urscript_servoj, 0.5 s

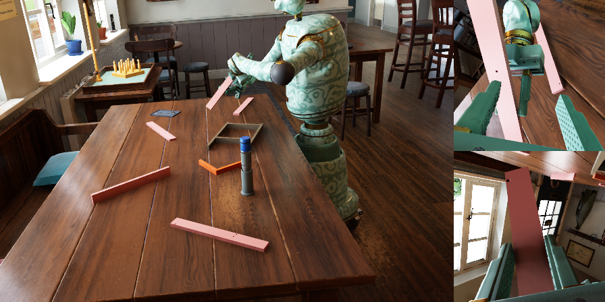R joints 39 41 -62 124 -11 -26 42, 482 -11 160, 66 75 -6, -70 58 -41, 34. L joints 89 58 -82 124 135 -49 86, 410 65 232, -6 -86 -51, -45 48 -75, 62. Torso joints 256. Base. Camera 568 2024 683, -4 -92 -39, -100 7 -6
servoj([0.6755, 0.7139, -1.0807, 2.1683, -0.1908, -0.4545, 0.7389]) # right
rq_move(176) # right
servoj([1.5448, 1.0174, -1.4319, 2.1630, 2.3481, -0.8632, 1.4937]) # left
rq_move(111) # left
set_torso([0.256])
set_base([0.000, 0.000, 0.0000])

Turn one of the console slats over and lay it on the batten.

servoj([0.6034, 0.6337, -1.0992, 2.1483, -0.5419, -0.4702, 0.5515]) # right
rq_move(200) # right
set_base([0.000, 0.000, 0.0001])
